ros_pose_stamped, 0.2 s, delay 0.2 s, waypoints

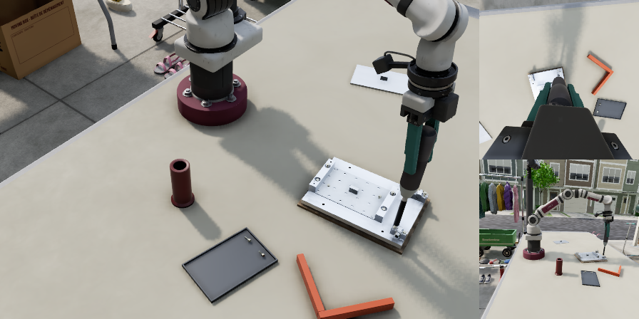R 541 -96 210, 14 -3 -99, -17 -98 0, 33. Camera 716 -785 821, -45 57 -69, 77 63 1
pose: {position: {x: 0.5411, y: -0.0959, z: 0.2105}, orientation: {x: 0.994, y: -0.086, z: 0.069, w: 0.007}}
gripper: {position: 0.0334}

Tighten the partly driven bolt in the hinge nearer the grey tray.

pose: {position: {x: 0.5398, y: -0.0960, z: 0.2082}, orientation: {x: 0.993, y: -0.091, z: 0.068, w: 0.007}}
gripper: {position: 0.0000}
